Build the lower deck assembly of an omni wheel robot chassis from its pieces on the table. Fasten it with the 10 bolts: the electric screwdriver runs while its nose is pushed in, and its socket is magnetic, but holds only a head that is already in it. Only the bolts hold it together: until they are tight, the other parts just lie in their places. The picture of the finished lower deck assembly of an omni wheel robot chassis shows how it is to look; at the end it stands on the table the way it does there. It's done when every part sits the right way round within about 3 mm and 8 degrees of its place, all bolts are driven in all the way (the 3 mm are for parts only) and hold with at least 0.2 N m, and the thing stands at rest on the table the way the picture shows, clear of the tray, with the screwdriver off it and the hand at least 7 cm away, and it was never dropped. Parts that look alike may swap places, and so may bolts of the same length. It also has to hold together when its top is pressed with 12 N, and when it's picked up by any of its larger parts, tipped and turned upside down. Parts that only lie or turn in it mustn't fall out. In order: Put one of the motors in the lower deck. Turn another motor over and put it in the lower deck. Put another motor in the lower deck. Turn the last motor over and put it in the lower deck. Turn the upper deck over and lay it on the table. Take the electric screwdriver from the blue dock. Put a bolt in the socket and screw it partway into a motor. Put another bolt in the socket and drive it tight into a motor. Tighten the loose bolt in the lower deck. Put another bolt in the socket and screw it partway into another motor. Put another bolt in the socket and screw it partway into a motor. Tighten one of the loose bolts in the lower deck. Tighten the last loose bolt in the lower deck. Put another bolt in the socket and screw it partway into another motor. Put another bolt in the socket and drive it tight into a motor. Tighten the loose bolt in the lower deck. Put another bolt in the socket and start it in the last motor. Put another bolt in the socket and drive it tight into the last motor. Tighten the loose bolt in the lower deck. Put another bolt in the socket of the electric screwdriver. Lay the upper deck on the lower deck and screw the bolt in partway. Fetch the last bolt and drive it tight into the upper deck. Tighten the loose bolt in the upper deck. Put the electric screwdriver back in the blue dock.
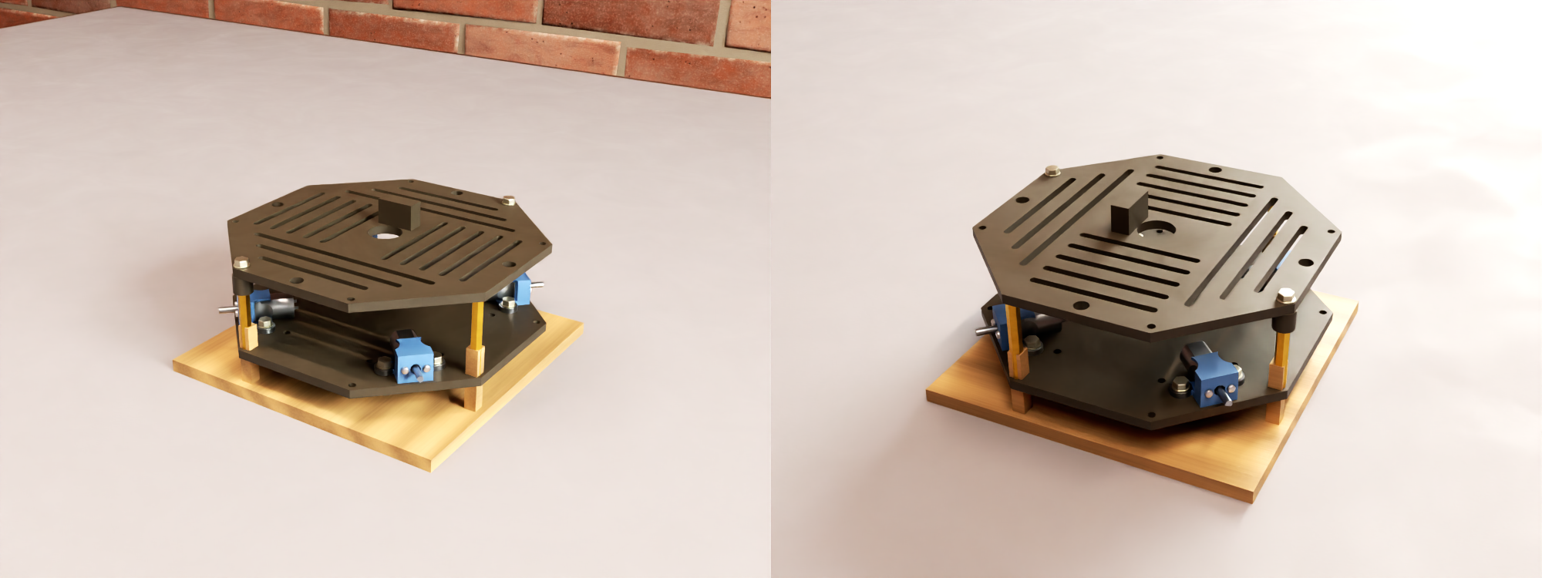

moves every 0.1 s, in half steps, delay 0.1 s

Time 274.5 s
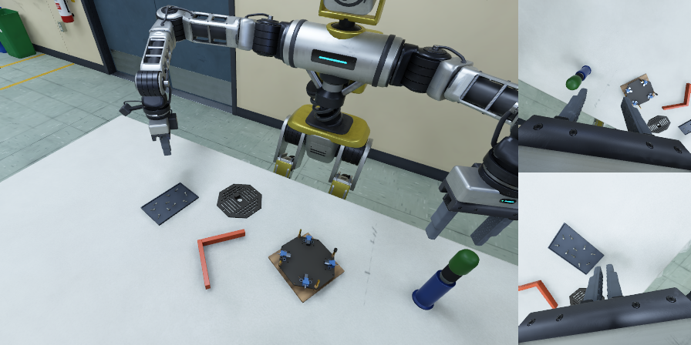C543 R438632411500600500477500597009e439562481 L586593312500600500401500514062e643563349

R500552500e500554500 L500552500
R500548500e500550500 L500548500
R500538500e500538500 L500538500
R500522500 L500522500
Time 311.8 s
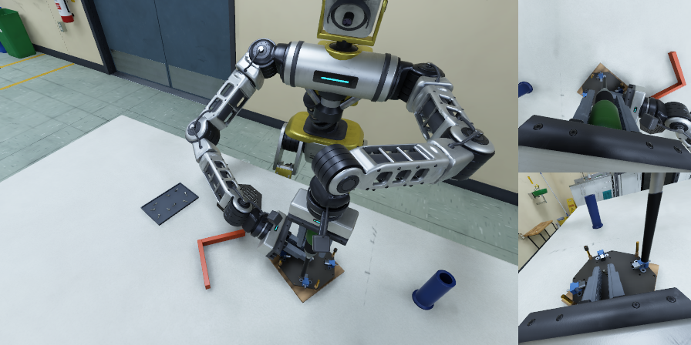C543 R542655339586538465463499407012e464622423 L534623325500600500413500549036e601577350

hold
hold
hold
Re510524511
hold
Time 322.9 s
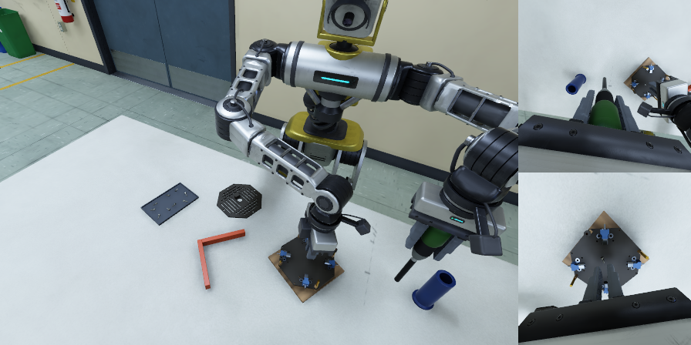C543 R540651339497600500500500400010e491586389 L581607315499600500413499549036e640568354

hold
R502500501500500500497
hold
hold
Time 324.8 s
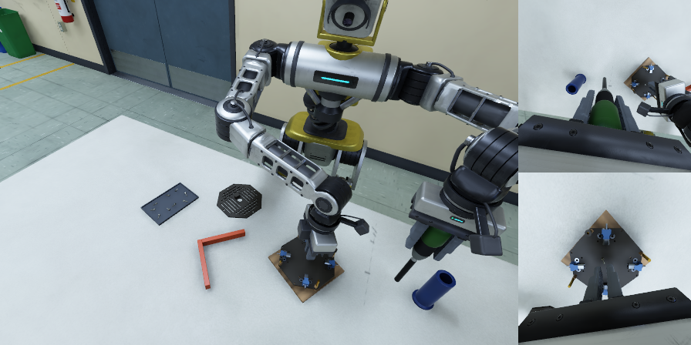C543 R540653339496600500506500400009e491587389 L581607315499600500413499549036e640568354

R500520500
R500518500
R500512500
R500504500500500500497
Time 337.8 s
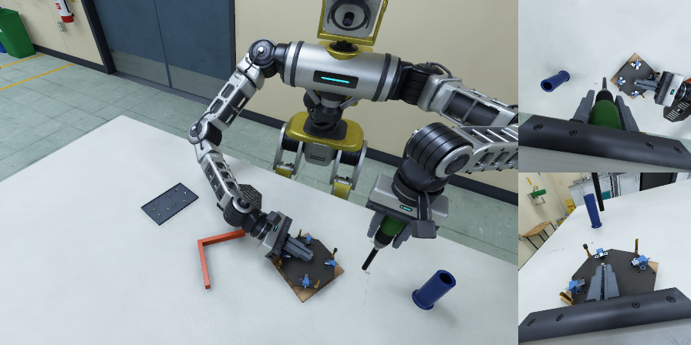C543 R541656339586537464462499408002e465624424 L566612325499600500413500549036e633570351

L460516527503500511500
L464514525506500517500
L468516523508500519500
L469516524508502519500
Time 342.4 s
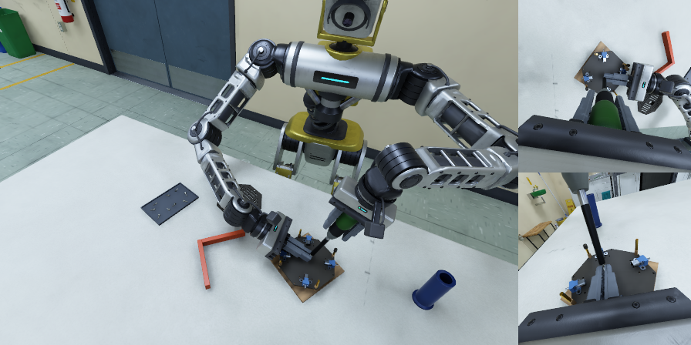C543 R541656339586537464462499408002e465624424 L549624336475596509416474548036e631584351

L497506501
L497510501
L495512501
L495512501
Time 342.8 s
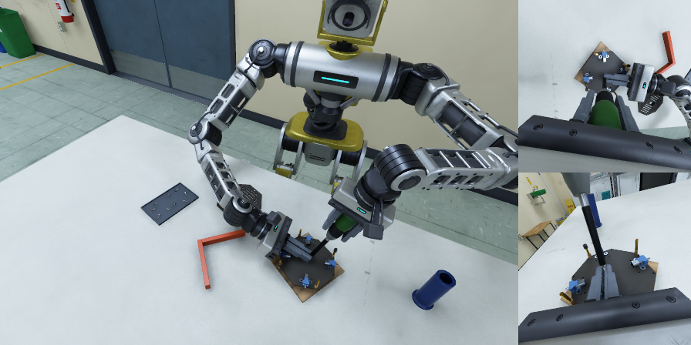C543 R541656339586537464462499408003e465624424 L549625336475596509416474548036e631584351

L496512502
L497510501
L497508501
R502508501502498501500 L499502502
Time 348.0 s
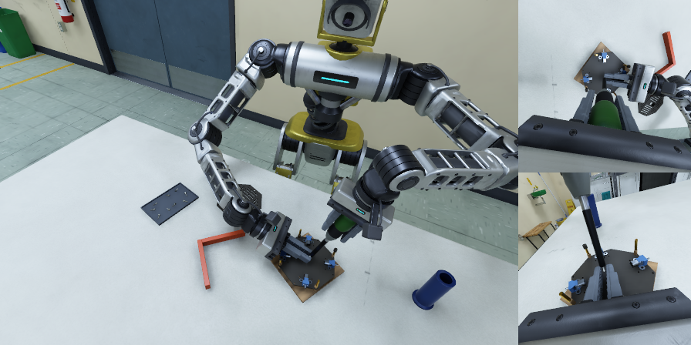C543 R541656339586537464462499408017e465624424 L549625336475597508416474548036e631584351

hold
hold
L503494499
L503490499
L501478498499500497500
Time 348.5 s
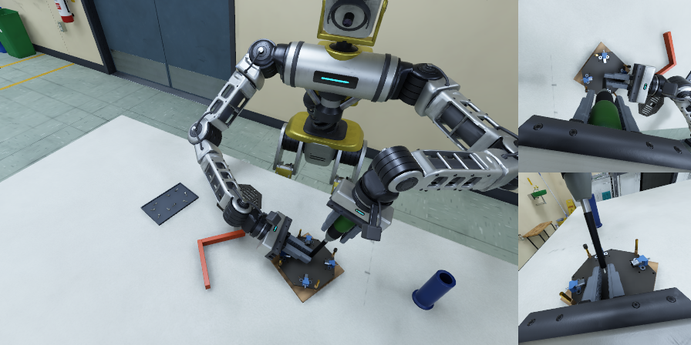C543 R541656339586537464462499408012e465624424 L549625336475597508416474548036e631584351

L500470496499500495500
L484474484496500491500
L464484471495500485500
R498496499 L452492464492500481500
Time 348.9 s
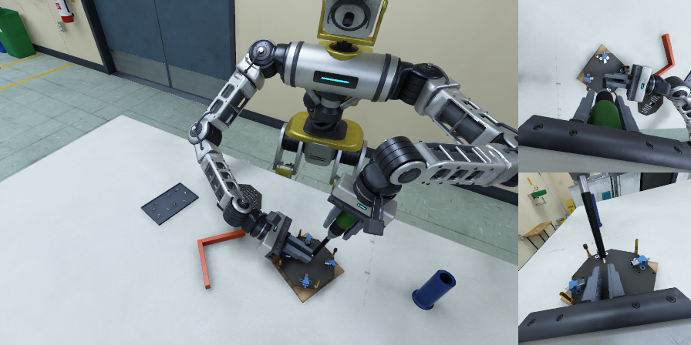C543 R541656339586537464462499408012e465624424 L548620334479598507415478548036e627581350

R498488499 L449496460491500480500
R500488500 L455504466491500480500
L461516476492500481500
L476522486495500490500
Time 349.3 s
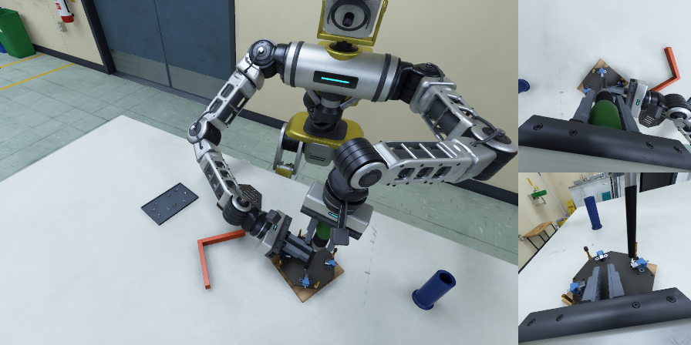C543 R541654339586537464462499408012e465623424 L536621326496600501413496549036e604576350

L490524494498500496500
L499518497
hold
hold
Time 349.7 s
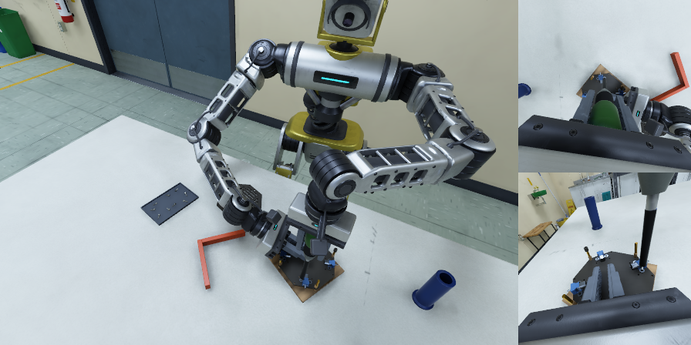C543 R541654339586537464462499408012e465623424 L534625324500600499413500549036e601577350

hold
Re509512505
hold
hold
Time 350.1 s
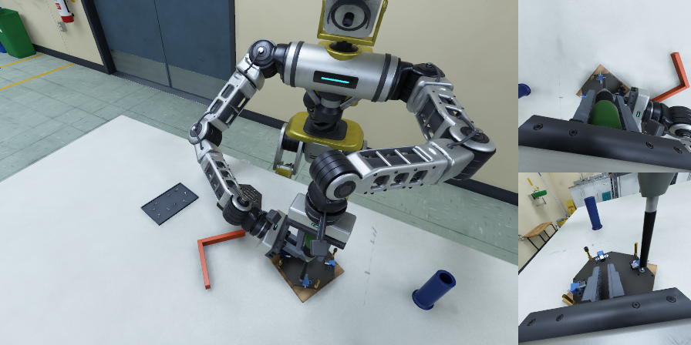C543 R541654339586537464462499408012e466624424 L534625324499600499413500549036e601577350

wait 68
L499498502
L499500502
L499502502
L499504502
L499504502
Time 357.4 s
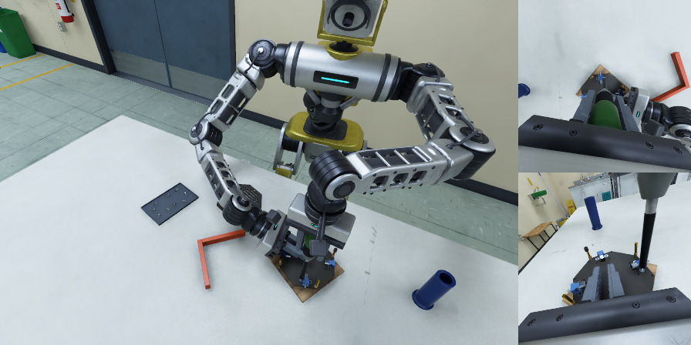C543 R541654339586537464462499408012e466625425 L534626325499600499413500549036e601577350

L500502500
L500502500
L500502500
L500502500
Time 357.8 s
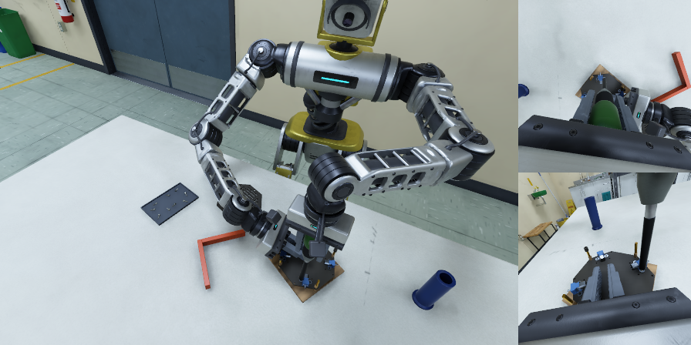C543 R541654339586537464462499408012e466625425 L534627325499600499413500549036e601578350

hold
L501502498
hold
hold
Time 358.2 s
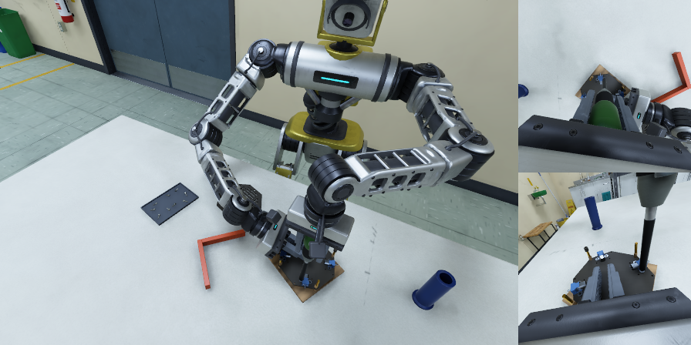C543 R541654339586537464462499408012e466625425 L534627325499600499413500549036e601578350

L500502500
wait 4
L500500500
L500496500
L500494500
hold
L500498500
L500502500
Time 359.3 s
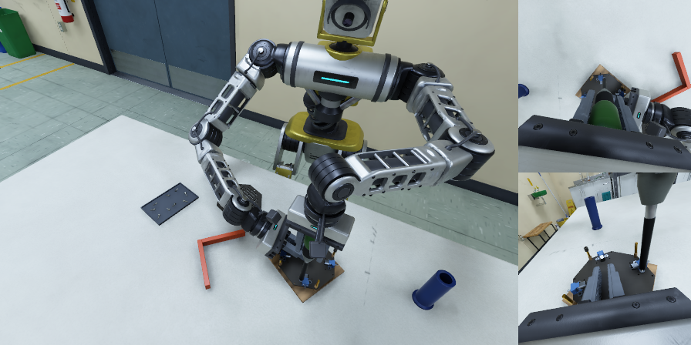C543 R541654339586537464462499408012e466625425 L534627325499600499413500549036e601578350

L500504500
hold
L500500500
hold
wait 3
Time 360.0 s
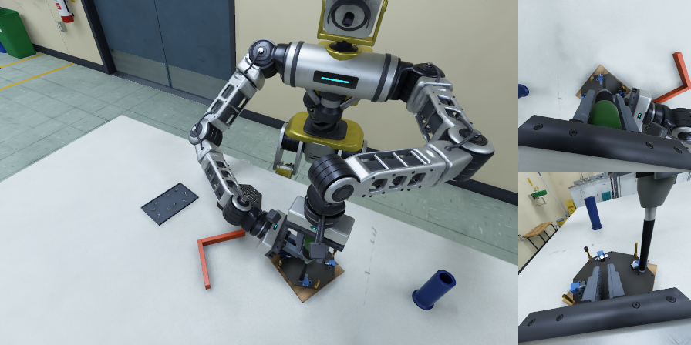C543 R541654339586537464462499408012e466625425 L534627324500600499413500549036e601578350

L500496500
L499494502
hold
L500498500
L500502500
hold
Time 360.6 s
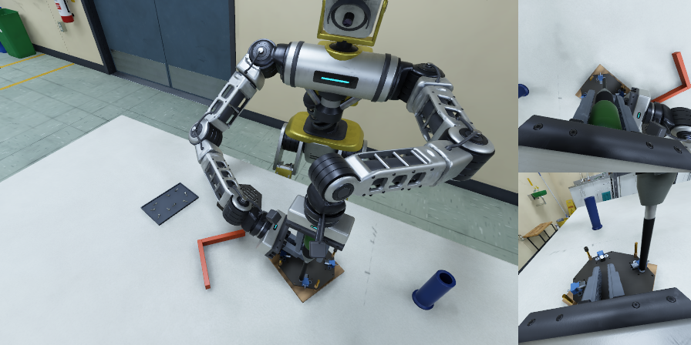C543 R541654339586537464462499408012e466625425 L534627325499600499413500549036e601578350

L500502500
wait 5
L500500500
L501498498
L501496498
hold
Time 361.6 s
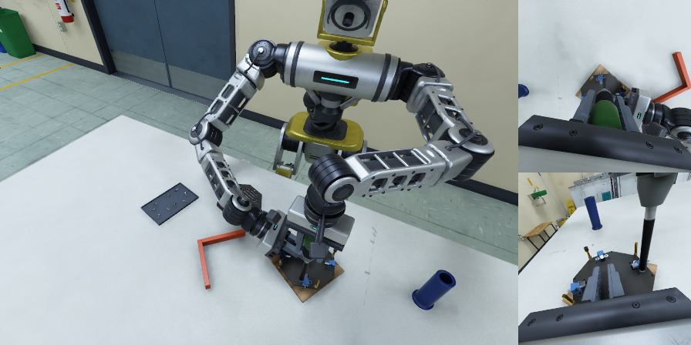C543 R541654339586537464462499408012e466625425 L534627324499600499413500549036e601578350

hold
L500500500
L500502500
hold
hold
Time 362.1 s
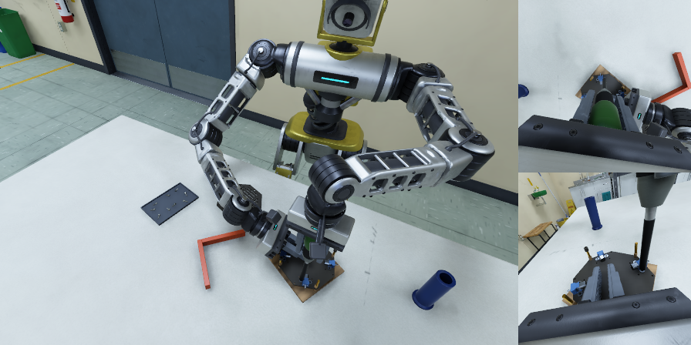C543 R541654339586537464462499408012e466625425 L534627324499600499413500549036e602578350

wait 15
R496492502 L500500500
R487476506
R470464510502500508497 L499504502
R454462519506500517508 L499506502
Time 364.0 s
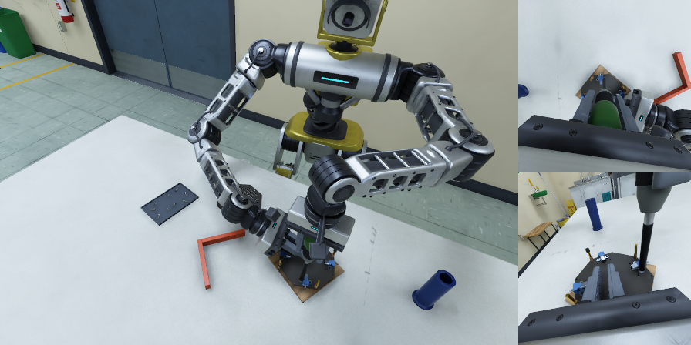C543 R540652340586537464462499408012e464624425 L534627324499600499413500549036e602578350

R435472526509500524500 L499508502
R419490533511498528500 L500510500
R409502539512498531500
R405506538512498531500
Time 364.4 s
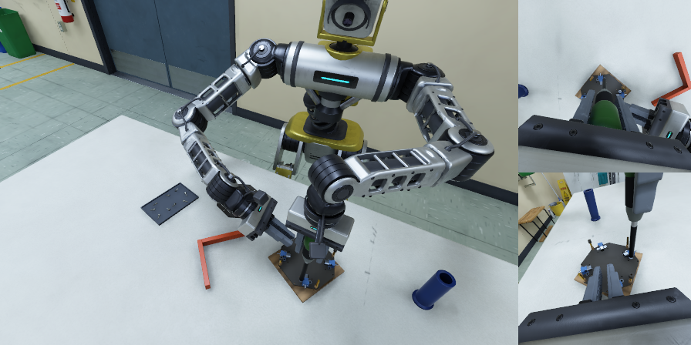C543 R524646347576556468462498407010e450610431 L534628325499600499413500549036e601578350

R404508540512498531500
R404510540512498531503 L500508500
R404508540511498532500
R404508540511498532497
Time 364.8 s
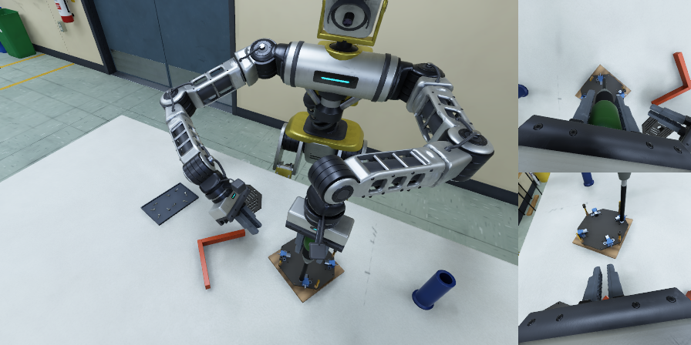C543 R505648354563573473463497407014e445603437 L534628325499600499413500549036e601578350

R404508540514498532500
R402508539514498532500
R402506539514498532500 L500508500
R401506541514498532500
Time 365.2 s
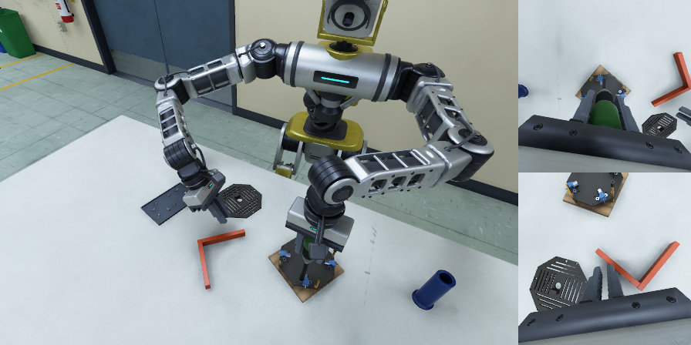C543 R483649364544588481465497406011e440596443 L534628325499600499413500549036e601578350

R401506541512498531500
R401504541512498531503
R402504539512498531500
R402504539512498531497
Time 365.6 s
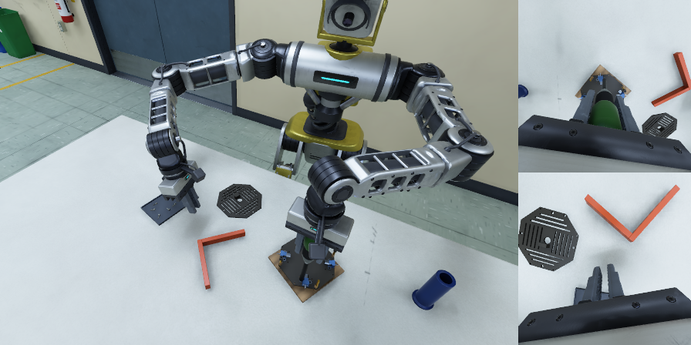C543 R461650373522597490467498406014e438591449 L534628325500600499413500549036e601578350

R409506539511498528500
R422510533511498525500
R447516522509500520500
R476526509505500510500
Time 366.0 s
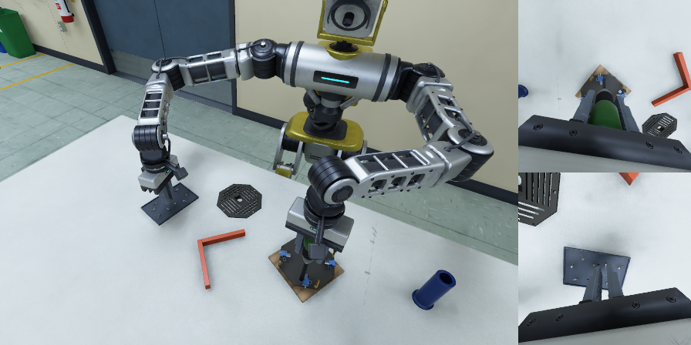C543 R441652381501600499469499405011e437589453 L534628325500600499413500549036e601578350

R495526501
R500512500500500500503
L500504500
R501500498500500500497 L500500500
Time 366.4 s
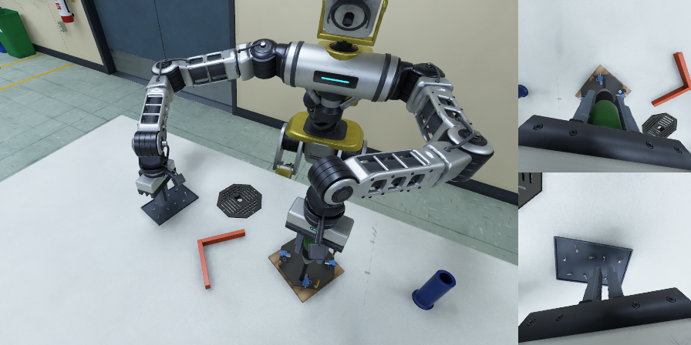C543 R438656383496600501469500405014e437590453 L534628325500600499413500549036e601578350

L500500500
hold
L500500500
hold
R500500500
R500500500500500500503
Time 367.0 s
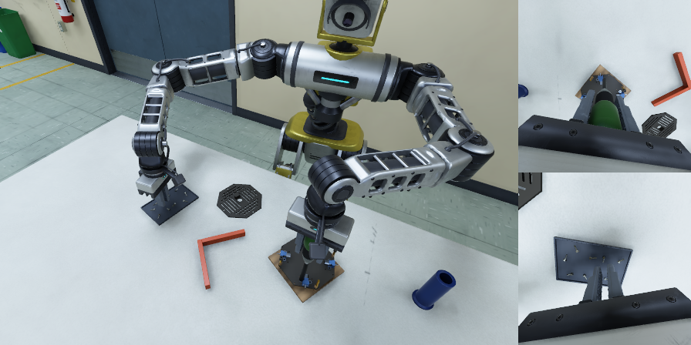C543 R438656382496600501469500405011e437590453 L534628324499600499413500549036e602578350

hold
R500500500500500500497
hold
hold
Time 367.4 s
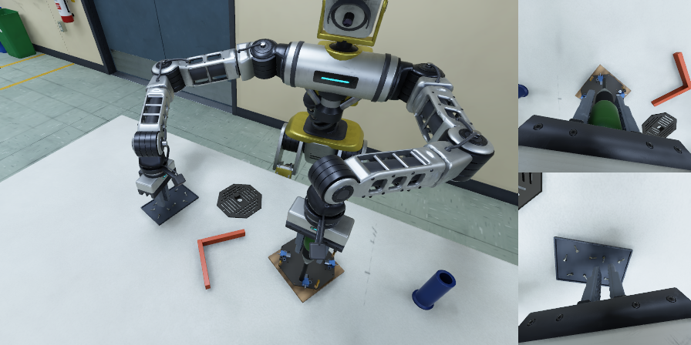C543 R438656382496600501469500405010e437590453 L534628324499600499413500549036e602578350

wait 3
R500500500500500500503
hold
hold
R500500500500500500497
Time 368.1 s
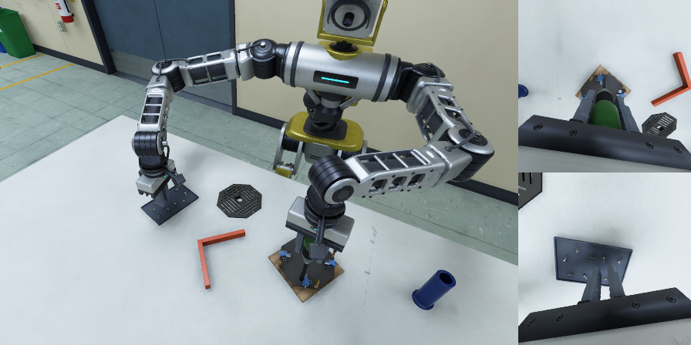C543 R438656382496600501469500405013e437590453 L534628324499600499413500549036e602578350

hold
hold
R500500500500500500508
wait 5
R500500500500500500503
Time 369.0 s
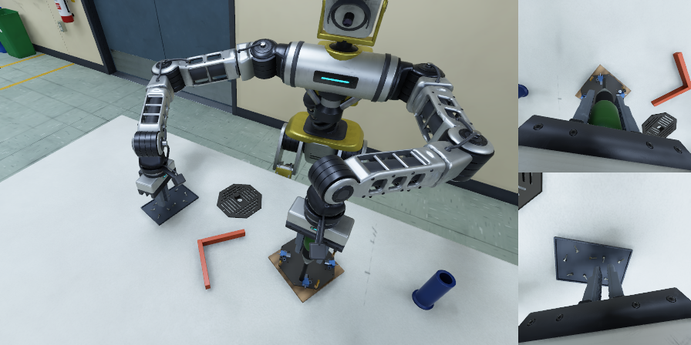C543 R438656382496600501469500405011e437590453 L534628324499600499413500549036e602578350

R500502500
R500516500499500502496
R499528502
R501528503500500500496
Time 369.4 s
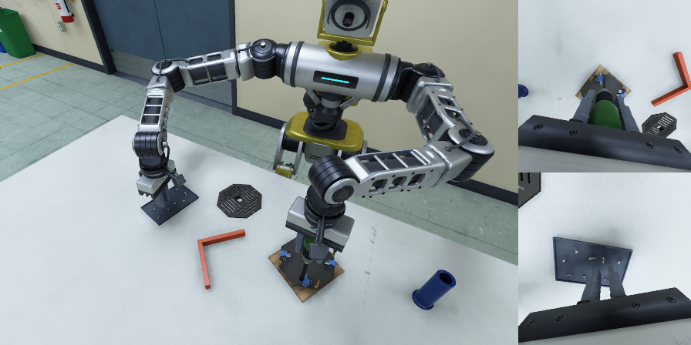C543 R438658382496600501469500405010e438591453 L534628324499600499413500549036e602578350

R502522501
R500518500
R498516499
R500510500
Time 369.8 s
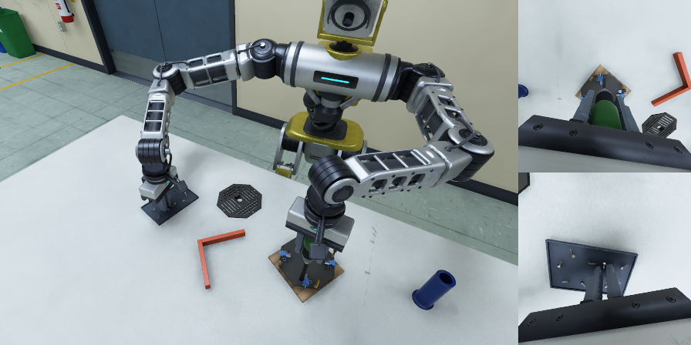C543 R438663382496600501469500405008e438592452 L534628324499600499413500549036e602578350

R500504500500500500497
hold
R500504500500500500497
hold
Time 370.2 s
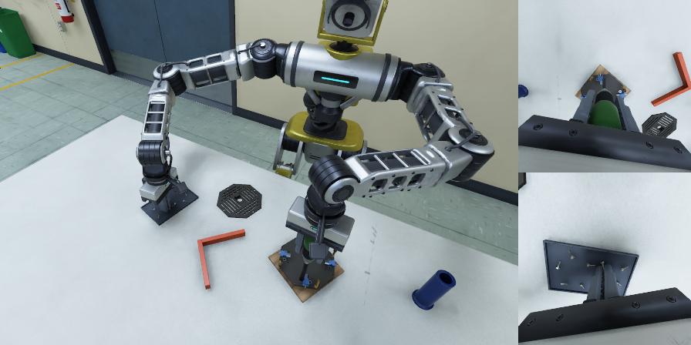C543 R438663383496600501469500405002e438592452 L534628325499600499413500549036e602578350

hold
hold
hold
R500504500500500500506e502514504
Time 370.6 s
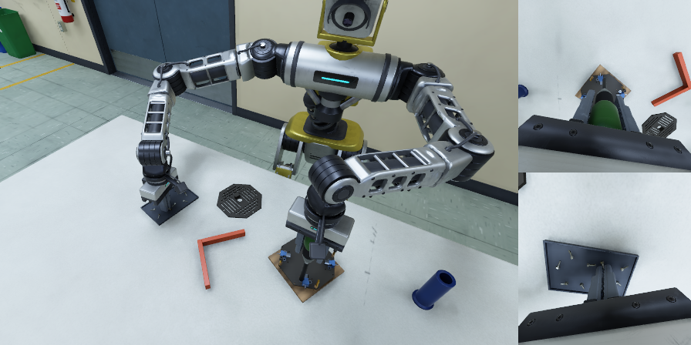C543 R438663382496600501469500405002e438592452 L534628325499600499413500549036e602578350

hold
hold
hold
hold
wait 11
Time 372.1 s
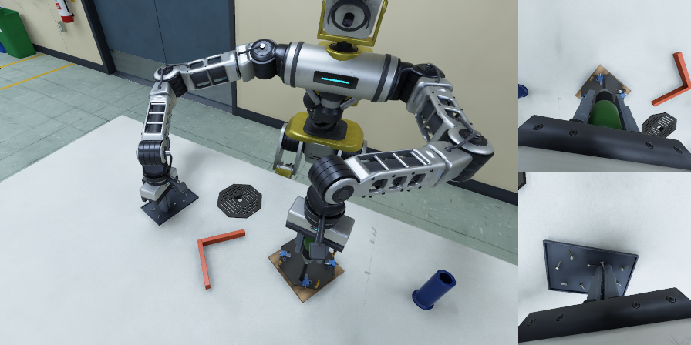C543 R438663382496600501469499405002e438594453 L534628324499600499413500549036e602578350

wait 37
R500494500500500500508
R500476500
R514462492499500495500
R541464483496500488500
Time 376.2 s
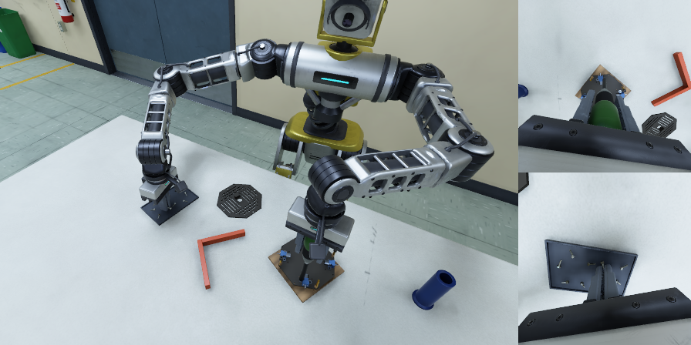C543 R438661382496600501469499405002e438593453 L534628324499600499413500549036e602578350

R567476470492502481500
R587486464490502478500
R598492461489502475500
R599492459490502470500
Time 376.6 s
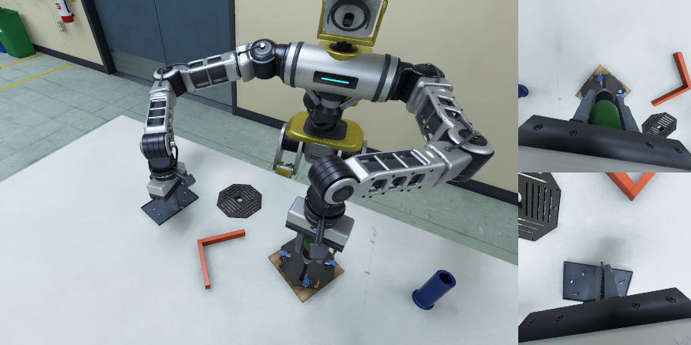C543 R451655377508600495468498405002e438594450 L534628324499600499413500549036e602578350

R599492459489502468500
R599492459486502466500
R600490458485502463500
R601488456486502461500
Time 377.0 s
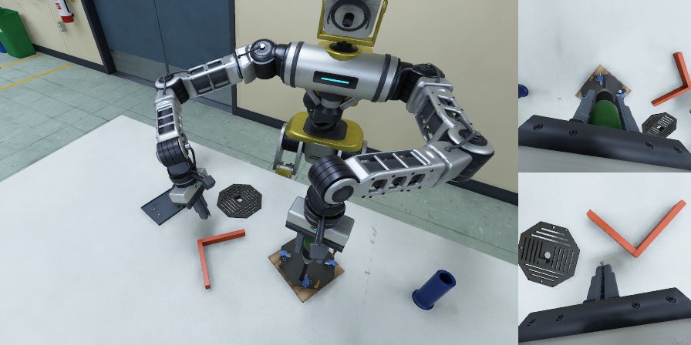C543 R476653366535593485466498406002e441600444 L534628324499600499413500549036e602578350

R601488456484502460500
R602486459484502460500
R599486459484502460500
R596486460486502461500
